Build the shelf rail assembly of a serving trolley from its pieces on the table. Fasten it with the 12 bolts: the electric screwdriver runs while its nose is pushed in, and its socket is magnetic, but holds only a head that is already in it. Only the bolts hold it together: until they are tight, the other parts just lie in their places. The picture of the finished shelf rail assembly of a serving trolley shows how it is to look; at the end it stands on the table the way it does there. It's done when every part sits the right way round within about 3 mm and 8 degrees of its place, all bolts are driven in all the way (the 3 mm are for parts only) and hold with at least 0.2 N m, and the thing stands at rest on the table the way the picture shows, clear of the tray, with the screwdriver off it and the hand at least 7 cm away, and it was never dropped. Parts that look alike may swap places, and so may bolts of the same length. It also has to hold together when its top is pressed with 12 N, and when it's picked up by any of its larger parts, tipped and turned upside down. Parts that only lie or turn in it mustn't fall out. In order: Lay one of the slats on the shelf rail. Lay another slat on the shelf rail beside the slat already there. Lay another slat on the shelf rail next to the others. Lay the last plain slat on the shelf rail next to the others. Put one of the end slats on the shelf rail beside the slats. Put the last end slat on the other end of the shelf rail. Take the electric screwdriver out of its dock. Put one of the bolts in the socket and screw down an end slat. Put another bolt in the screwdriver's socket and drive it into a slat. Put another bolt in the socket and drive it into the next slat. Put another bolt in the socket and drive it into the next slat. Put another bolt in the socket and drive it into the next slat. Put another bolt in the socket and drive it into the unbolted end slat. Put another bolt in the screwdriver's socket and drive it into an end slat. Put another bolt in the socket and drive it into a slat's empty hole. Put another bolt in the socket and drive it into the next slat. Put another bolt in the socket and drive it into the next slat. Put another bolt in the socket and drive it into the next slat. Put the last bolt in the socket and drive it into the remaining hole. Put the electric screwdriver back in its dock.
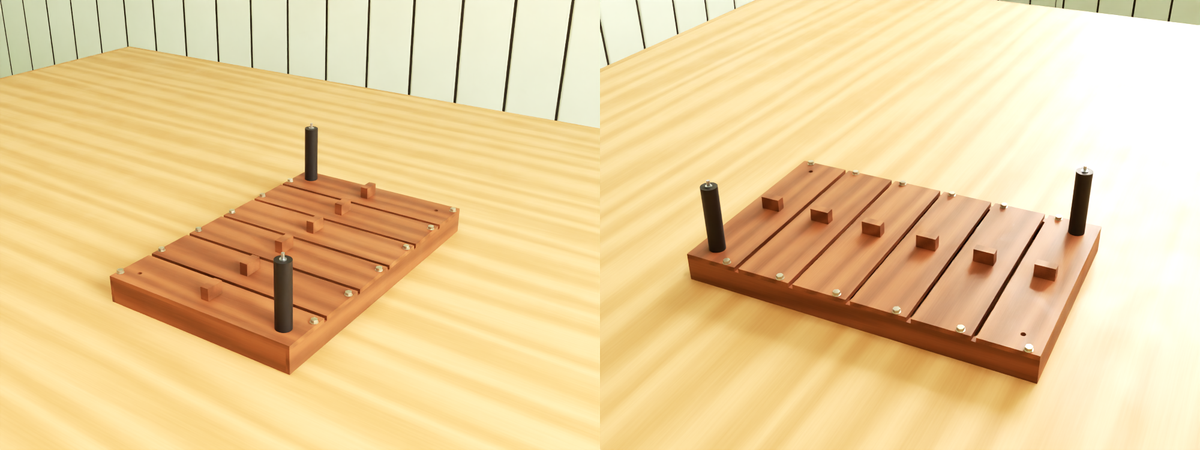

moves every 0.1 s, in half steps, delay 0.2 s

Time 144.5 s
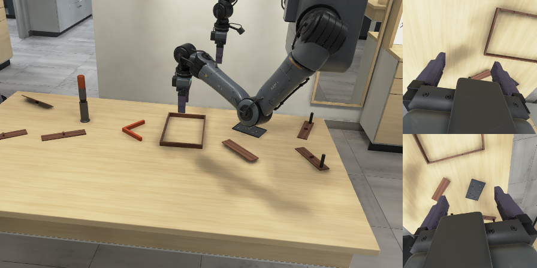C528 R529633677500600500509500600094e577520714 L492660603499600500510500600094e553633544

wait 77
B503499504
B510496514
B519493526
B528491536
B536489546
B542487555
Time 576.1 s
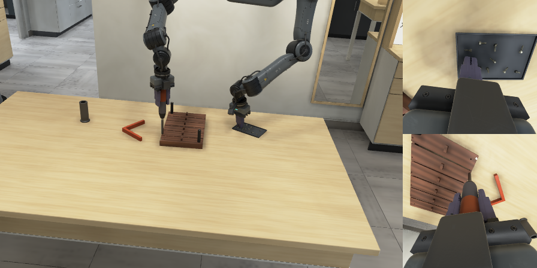C528 R468676641501600500415501447034e461581709 L562719680515598515573500432001e622621690

hold
R500506500
hold
hold
hold
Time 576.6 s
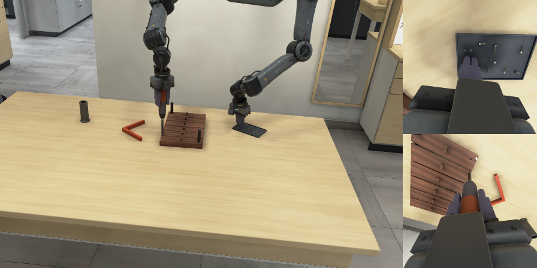C528 R468676641501600500415501447034e461581709 L562719680515598515573500432002e622621690

R500506500
hold
R500506500
hold
R500506500
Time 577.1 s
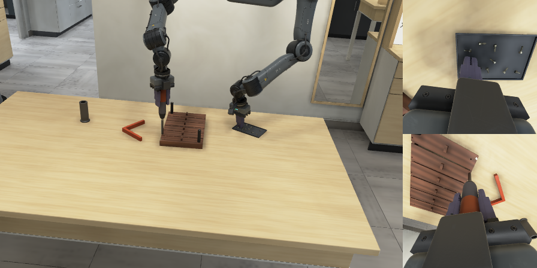C528 R468676641501600500415501447034e461581709 L563719680515598515573500432002e622621690

hold
R500506500
hold
R500508500
hold
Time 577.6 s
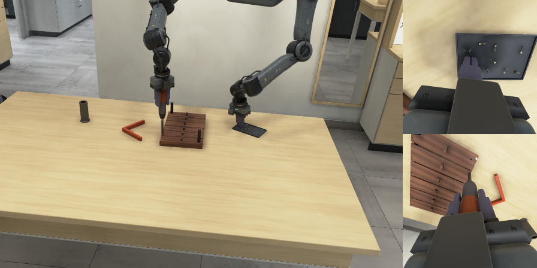C528 R468677641501600500415501447034e461581709 L563719680515598515573500432002e622621690

hold
hold
hold
R500508500
hold
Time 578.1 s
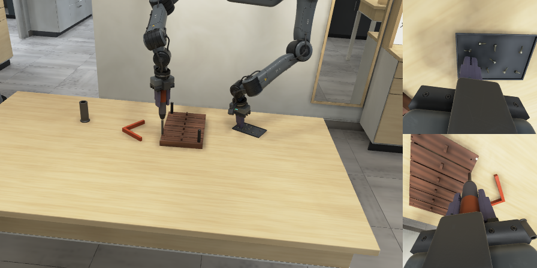C528 R468677641501600500416501447034e461581709 L562719680515598515573500432002e622621690

hold
hold
hold
hold
hold
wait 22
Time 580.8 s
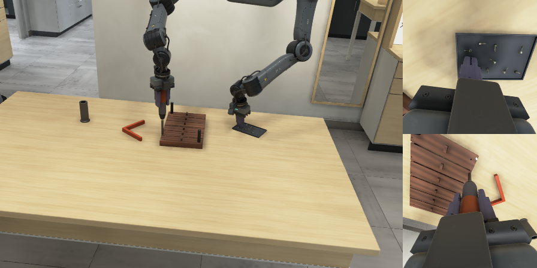C528 R468677641501600500415501447034e461581709 L562719680515598515573500432002e622621690

hold
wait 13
R500506502 L502496500
R500504502 L502490500500498500500
R498502502498500500500 L503478494498486498500
R499500506496500498500 L504466483496470496500
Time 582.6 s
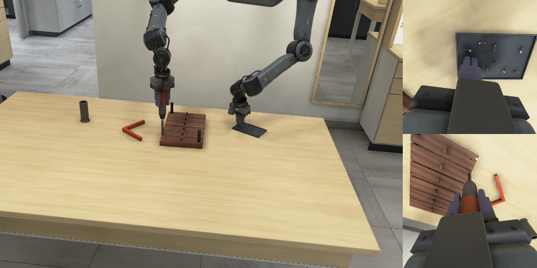C528 R468677641501600500415501447034e461581709 L563718679515598515573500432002e622621690

R495500513492500497500 L508462469495448495500e505508528
R494500519487500495500 L509462457491428493500
R491504525481502494500 L512466450491412491500
R489506529479502492500 L516472444491404489500
R490506531477500493500 L517478442490400487500e486508536
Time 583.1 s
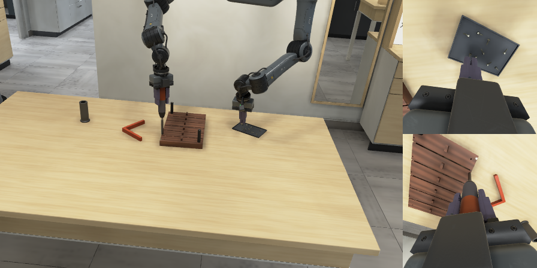C528 R467676645504600491415499447034e454582717 L564708671511598516596494473002e624623696

R490508531477500493500 L517482440490400487500
R490510531479500494500 L518486444491400489500
R491510529481500494500e475496563 L515486440491400489500
R493508523485500496500 L515486440493400489500
R496504515492500497500 L515486440495400489500
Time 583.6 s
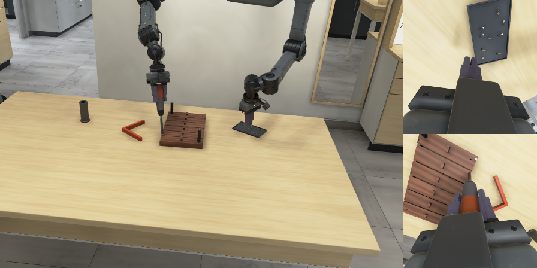C528 R464678653511594468415493448034e442585741 L569703655506598517575485565002e620624704

R499496508498500498500 L515488440495400489500
R500486504502500500500 L515488440495398491500
R508476497506500501500 L515490442497400490500
R513468492510500503500 L513490442499402490500
R513476490510500503500 L509492457499430492500
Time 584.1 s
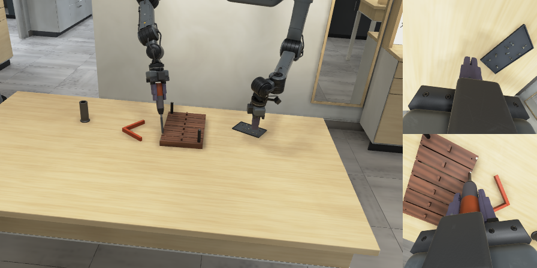C528 R464677657513592463415491449034e439583750 L574700639500599516486484598002e616624704

R505488495 L504496481500472496500
hold
hold
hold
hold
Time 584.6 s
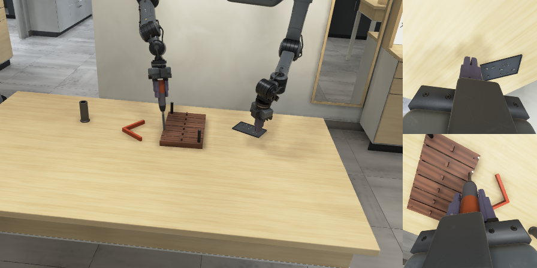C528 R466674656512594468415493448034e439582746 L576698632498599515447486584002e614623701

hold
R500498498
R502496496e495488493
R504496496498500500500e490476487
R502496498e488470483
Re488466483
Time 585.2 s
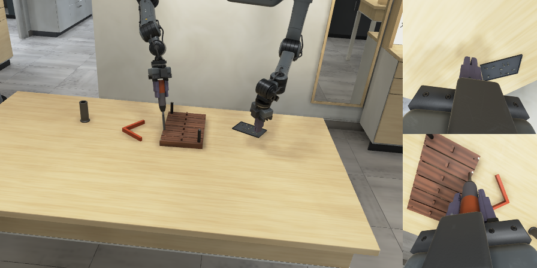C528 R466673655512594468415493448034e439581745 L576698632498599515447486584002e614623701

R496496502e488468485
R494498503500502500500e491476489
R496498502
R498498502
hold
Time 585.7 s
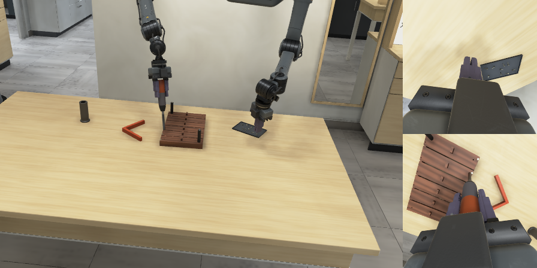C528 R466673655511594467414492449034e436574741 L576698632498599515447486584002e614624701

hold
hold
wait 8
R502496500502500500500 L500500498500496500500
R517484494512500503500 L507498477502460496500
R537470488523500505500 L513492452503420492500
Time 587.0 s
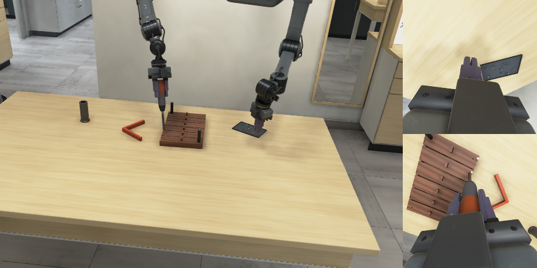C528 R466673656511594468414493449034e436573741 L576698632498599515447486584002e614624701

R554462482521502508500 L515486436503404490500
R567462486515502506500 L515488438503400490500
R580466495502502500500e516496466 L516490444505398489500
R588470498487504495500 L516490444505402489500
R595476499479504492500 L514490446505412489500
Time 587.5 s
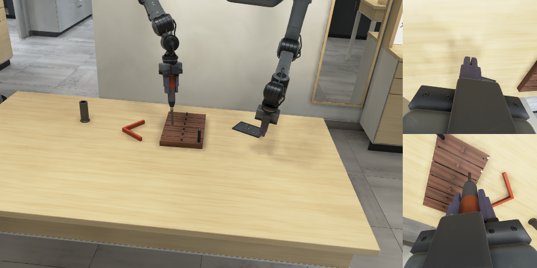C528 R479665653507598482414496449034e441572728 L579696619493599516402490519002e610622695

R598484499475502491500 L513492454507424491500
R602488498473502489500 L510494467505444493500
R602492498471504489500e510530513 L506496479502464496500
R600496498471504489500 L503500494502484498500
R600500498473502489500 L502500498500496498500
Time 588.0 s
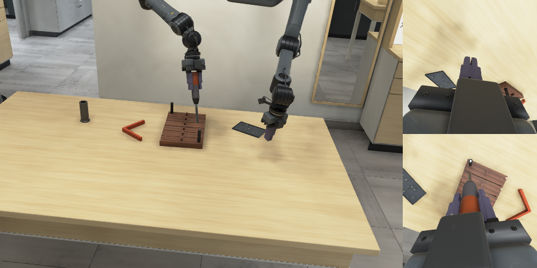C528 R506660652513591460412492454034e443577729 L583694606490598515413499450002e606616683

R602506496473502489500e529544503
R604508494471502489500
R602512492471502489500e545546485
R600516490473502489500
R599516488471502489500
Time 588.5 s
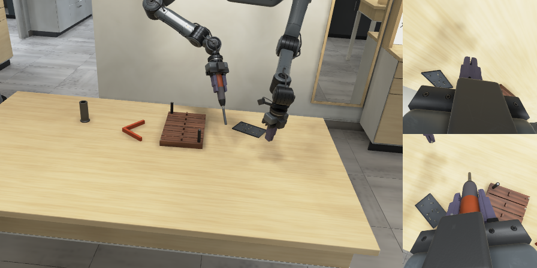C528 R535662651520575437409489459034e450589730 L583694606491598515416500446002e606616682

R597516487471502489500e582546464
R589518488475502491500
R577516487477502493500
R557512491483500494500e563528485
R536508496489500495500
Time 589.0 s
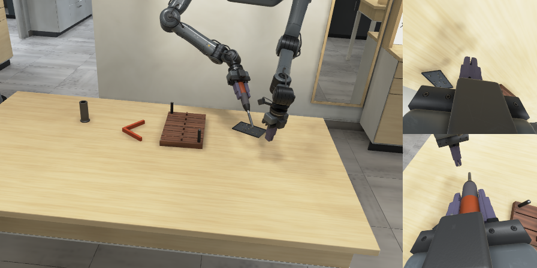C528 R561667648524555420407489464034e469602722 L583694606491598515416500446002e606616682

R515502494494500499500
R506500499
hold
hold
hold
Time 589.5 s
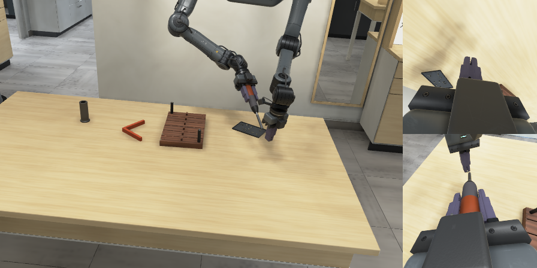C528 R568669647525549417407489465034e479606720 L583694606491598515416500446002e606616682

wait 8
R502500498
R503502494
R507506489
R510510485
R512510482
R514510480
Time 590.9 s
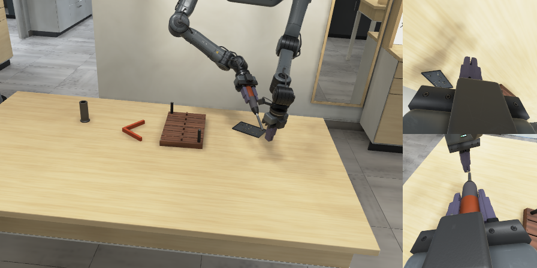C528 R568670646525549417407489465034e481607720 L583694606491598515416500446002e606616682

R510510483
R507506489 L500498500
R504504496
hold
R502500498
